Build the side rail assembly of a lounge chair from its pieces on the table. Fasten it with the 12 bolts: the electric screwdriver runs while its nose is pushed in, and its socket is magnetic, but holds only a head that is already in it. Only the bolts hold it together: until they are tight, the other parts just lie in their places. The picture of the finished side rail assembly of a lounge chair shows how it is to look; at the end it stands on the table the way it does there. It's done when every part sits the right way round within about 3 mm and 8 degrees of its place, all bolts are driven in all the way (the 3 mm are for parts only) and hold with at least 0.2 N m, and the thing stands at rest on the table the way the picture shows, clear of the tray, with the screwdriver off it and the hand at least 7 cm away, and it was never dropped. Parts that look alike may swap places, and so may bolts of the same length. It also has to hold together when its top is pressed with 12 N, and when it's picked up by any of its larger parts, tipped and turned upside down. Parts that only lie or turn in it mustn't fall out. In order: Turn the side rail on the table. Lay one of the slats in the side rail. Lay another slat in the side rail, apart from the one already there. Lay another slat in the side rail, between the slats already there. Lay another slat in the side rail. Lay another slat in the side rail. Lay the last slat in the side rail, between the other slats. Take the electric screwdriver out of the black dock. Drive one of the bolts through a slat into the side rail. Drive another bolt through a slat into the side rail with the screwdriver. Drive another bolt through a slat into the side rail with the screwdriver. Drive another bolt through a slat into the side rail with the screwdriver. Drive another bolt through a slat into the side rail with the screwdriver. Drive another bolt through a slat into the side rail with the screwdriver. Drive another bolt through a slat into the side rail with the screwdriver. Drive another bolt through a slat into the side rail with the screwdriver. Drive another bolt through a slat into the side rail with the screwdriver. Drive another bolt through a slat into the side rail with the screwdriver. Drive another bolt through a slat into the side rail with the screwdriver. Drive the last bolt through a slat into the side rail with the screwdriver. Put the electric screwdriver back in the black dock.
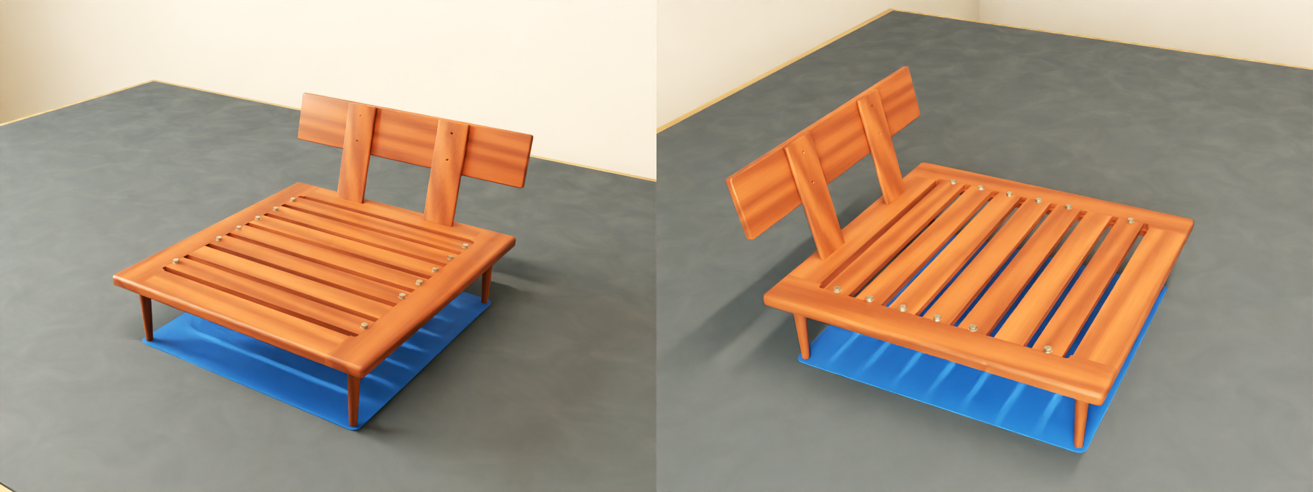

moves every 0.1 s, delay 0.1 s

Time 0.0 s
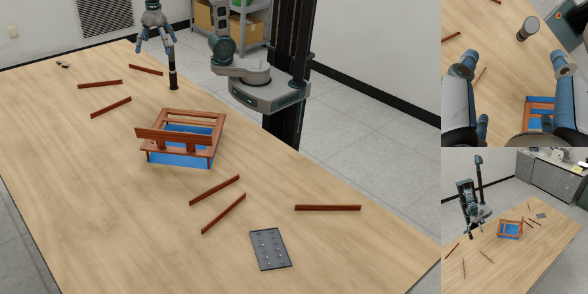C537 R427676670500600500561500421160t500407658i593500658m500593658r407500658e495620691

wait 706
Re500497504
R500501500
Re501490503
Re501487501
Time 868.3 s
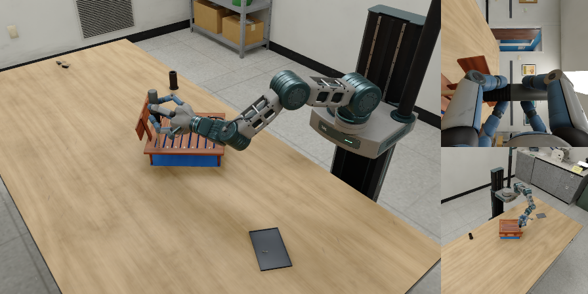C537 R441685548414499552538430560041t500469656i532500656m500530656r470500656e549648516

Rt498527487i474488488m488473487r539490475
Rt498527487i474488488m488473487r539490475
Rt498527487i474488488m488473486r539490475
Rt498527487i474488488m488473486r539490475
Rt498527487i474488488m488473487r539490475
Rt498527487i474488488m488473487r539490475
Rt498527487i474488488m488473487r539490475
Rt498527487i474488488m488473486r539490475
Rt498527487i474488488m488473486r539490475
Rt498527487i474488488m488473487r539490475
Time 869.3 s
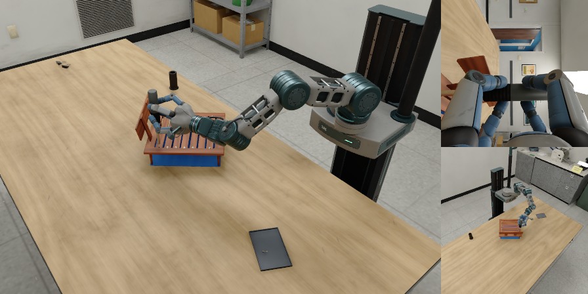C537 R441685548414499552537430560041t500469656i532500656m500530656r470500656e549647516

Rt498527487i474488488m488473487r539490475
Rt498527487i474488488m488473487r539490475
Rt498527487i474488488m488473486r539490475
Rt498527487i474488488m488473486r539490475
Rt498527487i474488488m488473487r539490475
Rt498527487i474488488m488473487r539490475
Rt498527487i474488488m488473487r539490475
Rt498527487i474488488m488473486r539490475
Rt498527487i474488488m488473486r539490475
Rt498527487i474488488m488473487r539490475
Rt498527487i474488488m488473487r539490475
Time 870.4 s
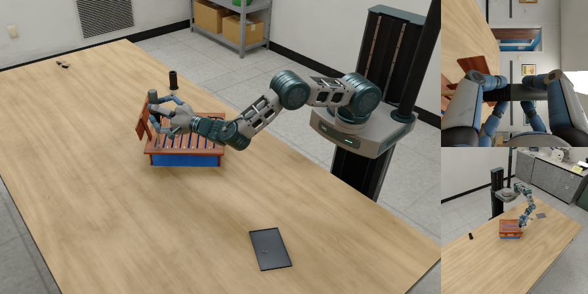C537 R441685548414499552537430560041t500469656i532500656m500530656r470500656e549647516

Rt498527487i474488488m488473487r539490475
Rt498527487i474488488m488473486r539490475
Rt498527487i474488488m488473486r539490475
Rt498527487i474488488m488473487r539490475
Rt498527487i474488488m488473487r539490475
Rt498527487i474488488m488473487r539490475
R500501501t498527486i474488488m488473486r539490475
R500502501t498527486i474488488m488473486r539490475
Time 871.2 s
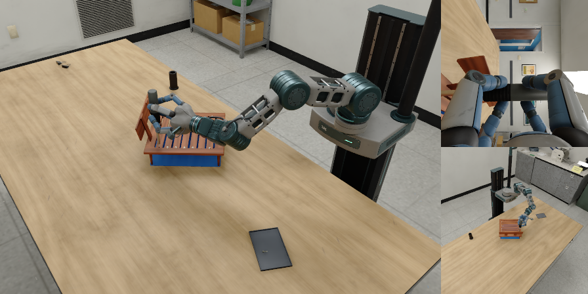C537 R441685548414499552537430560041t500469656i532500656m500530656r470500656e548648516

Rt498527487i474488488m488473487r539490475
R500501500t498527487i474488488m488473487r539490475
Rt498527487i474488488m488473487r539490475
R501501500t498527487i474488488m488473486r539490475
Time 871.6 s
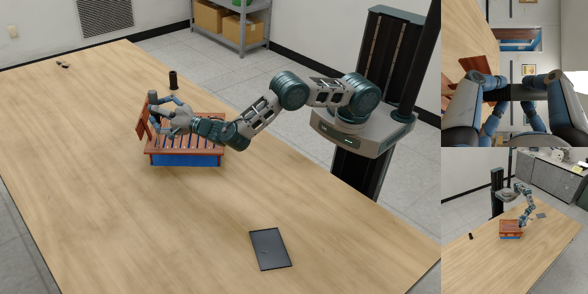C537 R440686549414499552537430560041t500469656i532500656m500530656r470500656e548648516

Rt498527487i474488488m488473486r539490475
R501501500t498527487i474488488m488473487r539490475
Rt498527487i474488488m488473487r539490475
R500501500t498527487i474488488m488473487r539490475
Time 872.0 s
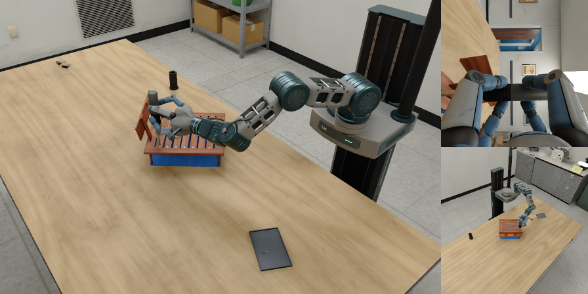C537 R441686549414499552538430560041t500469656i532500656m500530656r470500656e548648516

Rt498527487i474488488m488473486r539490475
R499502500t498527487i474488488m488473486r539490475
R499503500t498527487i474488488m488473486r539490475
R500500500t498527487i474488488m488473486r539490475
Rt498527487i474488488m488473486r539490475
Rt498527487i474488488m488473487r539490475
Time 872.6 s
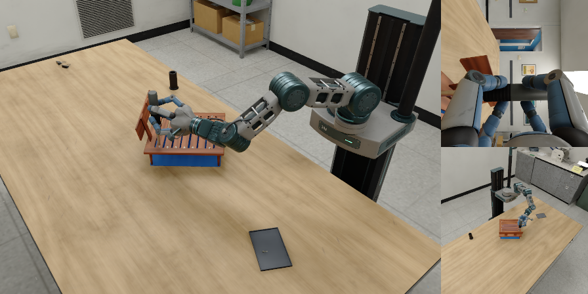C537 R441686549414499552538430560041t500469656i532500656m500530656r470500656e548649516

Rt498527487i474488488m488473487r539490475
Rt498527487i474488488m488473487r539490475
Rt498527487i474488488m488473486r539490475
Rt498527487i474488488m488473486r539490475
Rt498527487i474488488m488473486r539490475
Rt498527487i474488488m488473487r539490475
Rt498527487i474488488m488473487r539490475
Rt498527486i474488488m488473486r539490475
Rt498527487i474488488m488473486r539490475
Rt498527487i474488488m488473486r539490475
Rt498527487i474488488m488473486r539490475
Rt498527487i474488488m488473487r539490475
Rt498527487i474488488m488473487r539490475
Rt498527486i474488488m488473486r539490475
Rt498527487i474488488m488473486r539490475
Rt498527487i474488488m488473486r539490475
R500499500t498527487i474488488m488473486r539490475
Rt498527487i474488488m488473487r539490475
R500498501t498527487i474488488m488473487r539490475
Rt498527486i474488488m488473486r539490475
Rt498527486i474488488m488473486r539490475
Rt498527487i474488488m488473487r539490475
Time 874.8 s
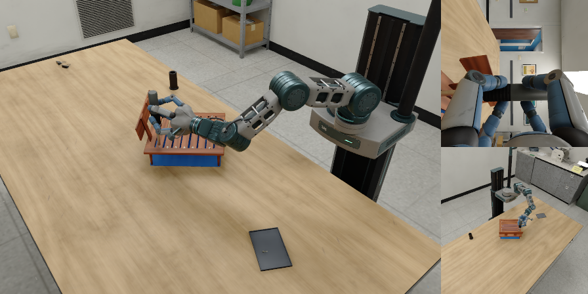C537 R441686549414499552537430560041t500469656i532500656m500530656r470500656e548648516

Rt498527487i474488488m488473487r539490475
Rt498527487i474488488m488473487r539490475
Rt498527486i474488488m488473486r539490475
Rt498527486i474488488m488473486r539490475
Rt498527487i474488488m488473487r539490475
Rt498527487i474488488m488473487r539490475
Rt498527487i474488488m488473486r539490475
Rt498527486i474488488m488473486r539490475
Rt498527486i474488488m488473486r539490475
Rt498527487i474488488m488473487r539490475
Rt498527487i474488488m488473487r539490475
Rt498527487i474488488m488473487r539490475
Rt498527486i474488488m488473486r539490475
Rt498527486i474488488m488473486r539490475
Rt498527487i474488488m488473486r539490475
Rt498527487i474488488m488473487r539490475
Rt498527487i474488488m488473487r539490475
Rt498527486i474488488m488473486r539490475
Rt498527486i474488488m488473486r539490475
Rt498527487i474488488m488473487r539490475
Rt498527487i474488488m488473487r539490475
Rt498527487i474488488m488473487r539490475
Rt498527486i474488488m488473486r539490475
Rt498527486i474488488m488473486r539490475
Rt498527487i474488488m488473486r539490475
Rt498527487i474488488m488473487r539490475
Rt498527487i474488488m488473487r539490475
Rt498527486i474488488m488473486r539490475
R500499500t498527486i474488488m488473486r539490475
Rt498527487i474488488m488473487r539490475
R499500499t498527487i474488488m488473487r539490475
R500501500t498527487i474488488m488473487r539490475
Rt498527486i474488488m488473486r539490475
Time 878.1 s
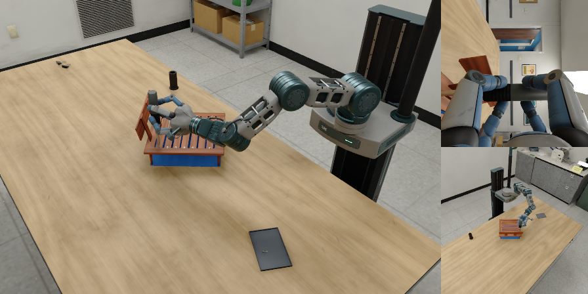C537 R440686549414499552538430560041t500469656i532500656m500530656r470500656e548648516

R501500500t498527486i474488488m488473486r539490475
R501501499t498527487i474488488m488473486r539490475
Rt498527487i474488488m488473487r539490475
R501501499t498527487i474488488m488473487r539490475
